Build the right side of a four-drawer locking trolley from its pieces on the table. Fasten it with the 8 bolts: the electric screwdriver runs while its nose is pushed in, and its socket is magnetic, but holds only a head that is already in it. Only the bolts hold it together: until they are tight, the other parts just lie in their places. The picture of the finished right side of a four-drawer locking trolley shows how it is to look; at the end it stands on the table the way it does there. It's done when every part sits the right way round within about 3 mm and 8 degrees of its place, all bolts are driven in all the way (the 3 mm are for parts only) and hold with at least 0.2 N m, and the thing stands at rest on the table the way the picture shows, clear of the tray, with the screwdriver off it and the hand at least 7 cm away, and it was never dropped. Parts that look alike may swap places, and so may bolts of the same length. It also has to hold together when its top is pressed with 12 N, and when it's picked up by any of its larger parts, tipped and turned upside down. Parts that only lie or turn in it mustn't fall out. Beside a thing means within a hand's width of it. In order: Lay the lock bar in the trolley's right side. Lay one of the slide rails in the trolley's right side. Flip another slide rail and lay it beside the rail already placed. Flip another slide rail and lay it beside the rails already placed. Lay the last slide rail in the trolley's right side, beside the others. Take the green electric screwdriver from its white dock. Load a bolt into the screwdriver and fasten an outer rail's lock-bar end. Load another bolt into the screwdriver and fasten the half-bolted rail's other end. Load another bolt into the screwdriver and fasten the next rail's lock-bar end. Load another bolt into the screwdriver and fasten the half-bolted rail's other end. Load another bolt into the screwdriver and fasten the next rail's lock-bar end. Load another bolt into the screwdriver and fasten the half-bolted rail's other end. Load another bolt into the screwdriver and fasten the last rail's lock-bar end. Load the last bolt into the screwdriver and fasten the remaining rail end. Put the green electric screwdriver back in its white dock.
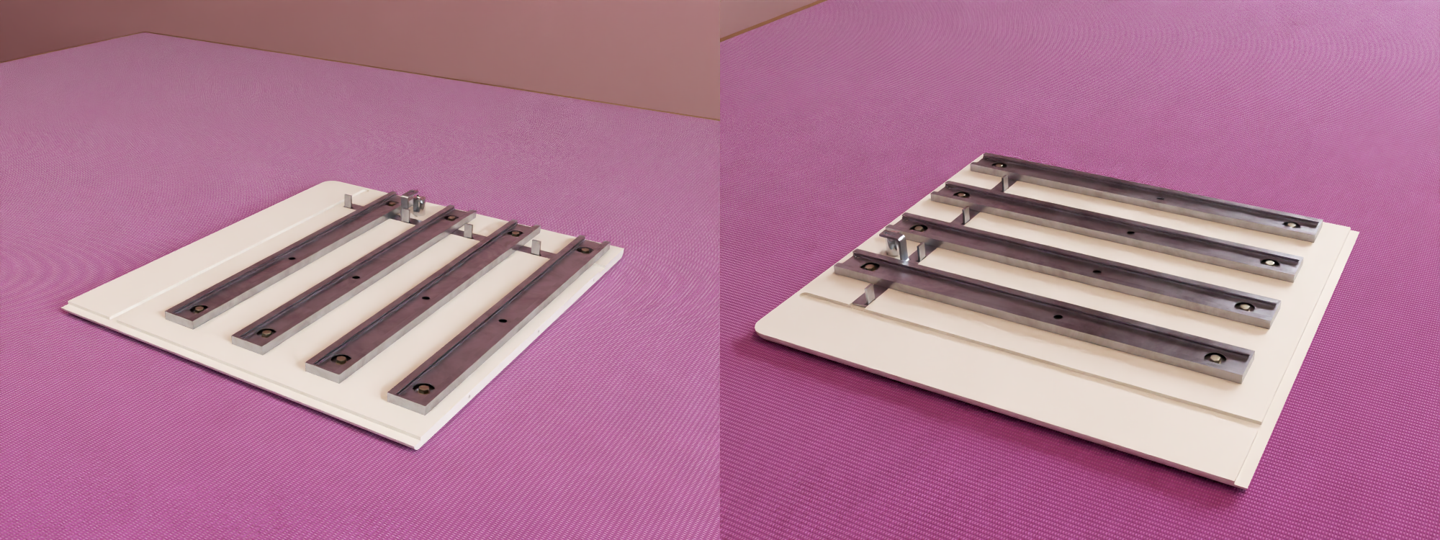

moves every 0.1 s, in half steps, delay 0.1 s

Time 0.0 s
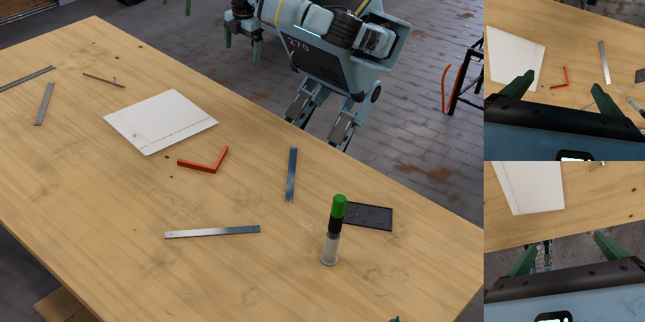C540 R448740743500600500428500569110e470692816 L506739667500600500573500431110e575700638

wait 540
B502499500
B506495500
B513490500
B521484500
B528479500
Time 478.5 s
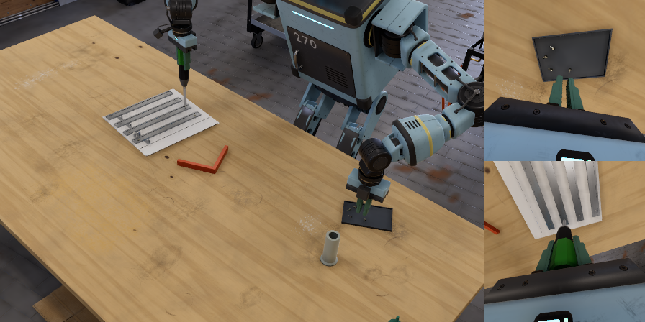C540 R456776707501600500441501581033e456719784 L598813566500600501585500448009e665731591

L502528501500500500500
L500518500
L500510500
hold
hold
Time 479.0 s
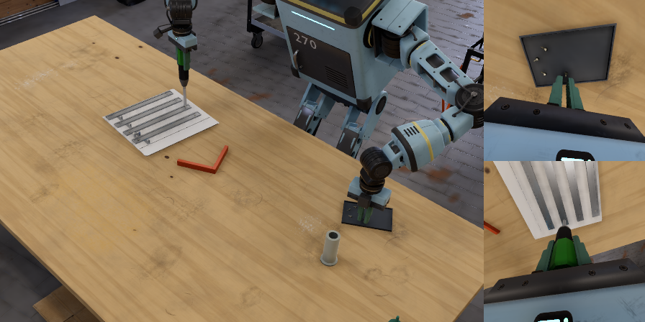C540 R456776707501600500441500581033e456719784 L598818566500600500585500447009e663731591

L502500501
hold
hold
hold
hold
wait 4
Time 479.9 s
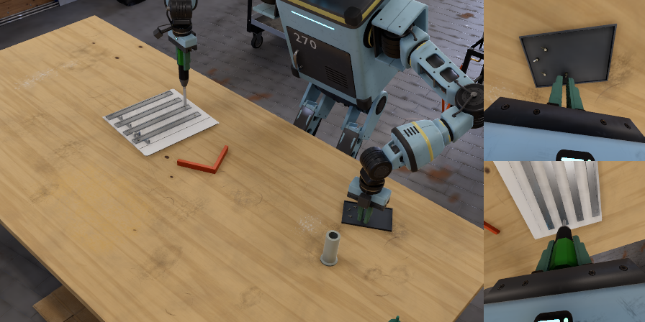C540 R456776707501600500441500581033e456719784 L598818566500600500585500448009e664731591

hold
hold
hold
hold
hold
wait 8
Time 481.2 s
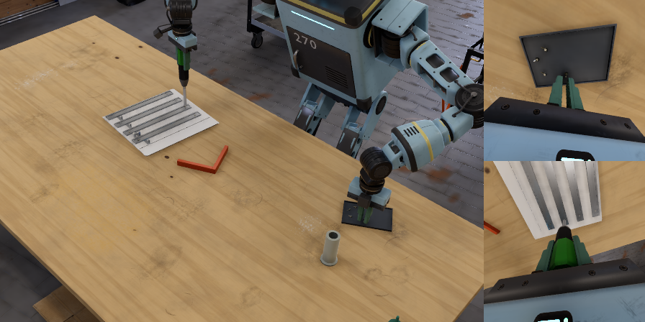C540 R456776707501600500441500581033e456719784 L598818566500600500585500448009e664731591

hold
hold
hold
hold
hold
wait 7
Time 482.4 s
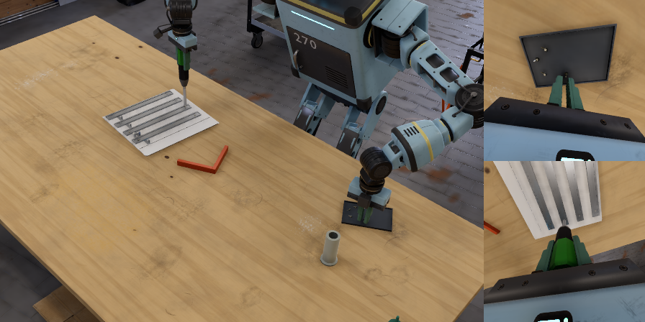C540 R456776707501600500441500581033e456719784 L598818566500600500585500448009e664731591

hold
hold
hold
hold
hold
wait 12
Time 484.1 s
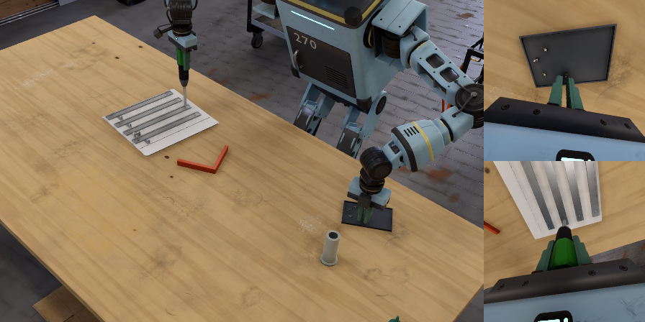C540 R456776707501600500441500581033e456719784 L598818566500600500585500448009e664731591

hold
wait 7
R500502500 L503502504
R500506500 L507502508500498500500
R500506500 L510504510500496500500
R500504500 L510504512
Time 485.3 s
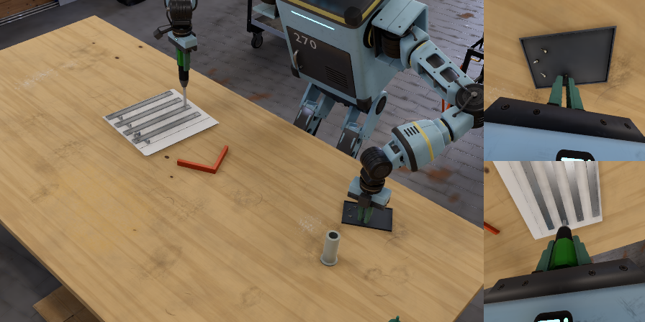C540 R456777707501600500441501581033e456719784 L599818567500600500586500448009e665731591

L504506509500498500500
L501508503
R502498501 L500508500
L500508500
R500500500 L500508500
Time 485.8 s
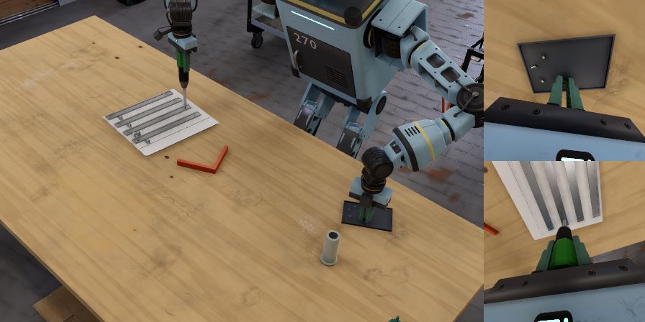C540 R456778707501600500441500581033e456719784 L600820568500600500586500450009e665732592

R501500498 L500506500
R501502498
hold
R500500500
hold
